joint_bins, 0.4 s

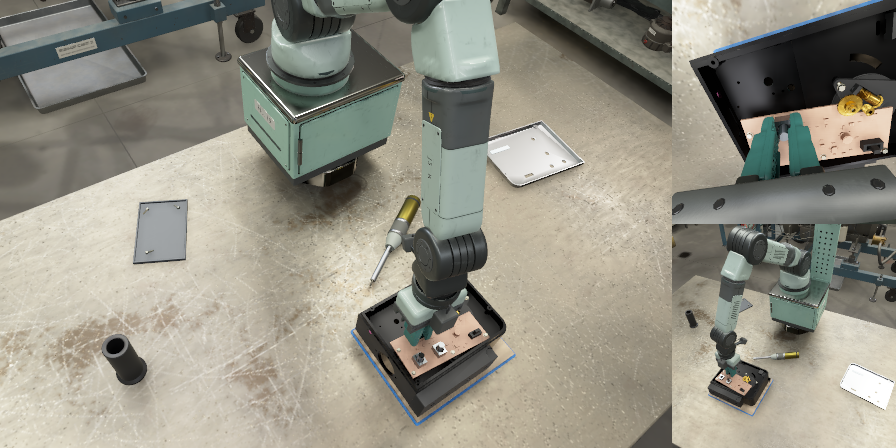R joints 9 51 -3 104 5 22 -9, 484 -130 80, 6 -2 -100, 12 99 -1, 15. Camera 662 -489 829, -46 40 -80, 57 82 8

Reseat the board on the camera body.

128 127 128 129 128 126 128 0
